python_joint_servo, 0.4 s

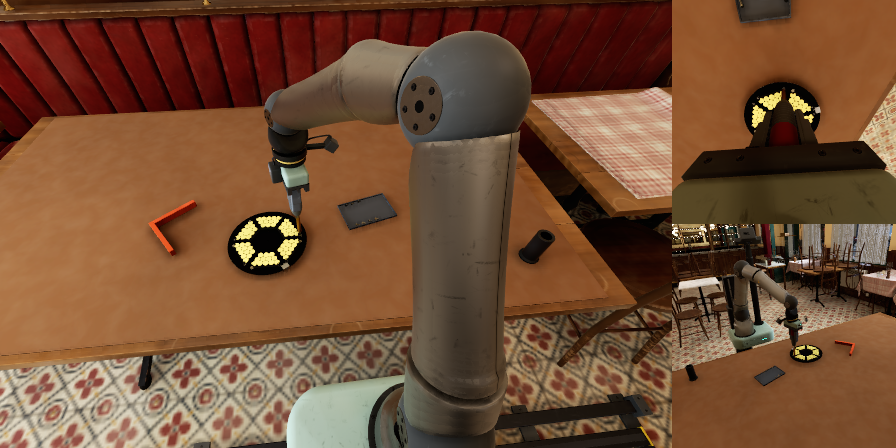R joints 2 25 28 100 -10 57 -74, 512 182 141, -1 5 -100, -97 -24 0, 30. Torso joints 405. Base. Camera 9 141 652, 63 -7 -77, -12 -99 0
arm.servo_j([0.029, 0.439, 0.482, 1.750, -0.181, 0.997, -1.300])
arm.gripper.move(0.030)
torso.move(0.405)
base.move(0.000, 0.000, 0.000)

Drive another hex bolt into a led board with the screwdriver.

arm.servo_j([0.025, 0.451, 0.478, 1.761, -0.189, 0.977, -1.295])
arm.gripper.move(0.000)
